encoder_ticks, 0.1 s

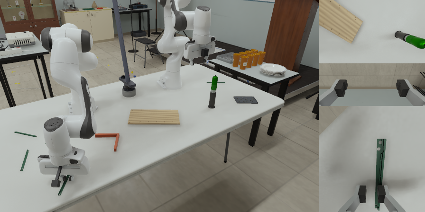R joints -13 39 -10 113 13 29 2, 610 -607 20, 0 -1 -100, -56 -83 0, 18. L joints 10 -16 9 132 3 64 17, 498 205 358, 0 0 -100, 0 100 0, 80. Camera 1429 -676 786, -73 48 -49, 55 83 0
1898,2497,1932,3336,2200,2373,2066,18,2161,1870,2149,3545,2078,2775,2245,80

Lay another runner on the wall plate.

1900,2494,1932,3337,2199,2375,2068,18,2161,1870,2148,3545,2078,2775,2245,80
